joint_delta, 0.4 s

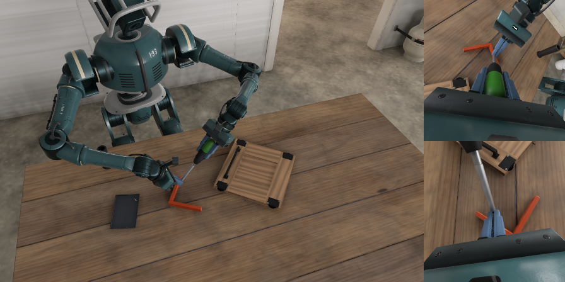R joints 76 33 -91 87 -77 53 -45, 497 -31 835, -1 58 -82, 100 0 -1, 2. L joints 70 41 -66 93 -76 71 -25, 497 81 948, 0 -65 -76, -94 -25 22, 32. Torso joints 352. Base. Camera 1191 -274 1847, -59 33 -73, 49 87 0

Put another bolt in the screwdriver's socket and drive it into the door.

R497503502502501496496510 L500499499501497499502468 B500500500
